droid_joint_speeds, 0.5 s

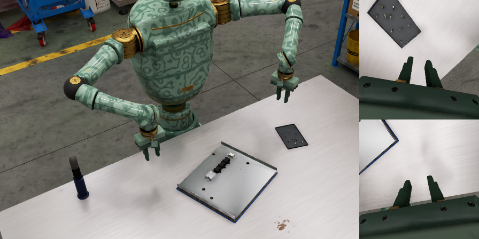R joints 88 67 -97 112 -126 92 20, 427 -335 140, -1 1 -100, -2 -100 -1, 36. L joints 109 61 -123 111 -115 79 136, 436 325 142, 0 0 -100, -94 -35 0, 27. Torso joints 327. Base. Camera 1607 -829 1380, -68 36 -64, 51 86 -5

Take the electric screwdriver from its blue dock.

[-0.01, 0.01, 0.00, -0.02, 0.01, -0.01, -0.02, 0.68, 0.00, -0.02, 0.00, 0.00, 0.00, 0.01, 0.01, 0.76, 0.000, 0.002, 0.135, 0.000]
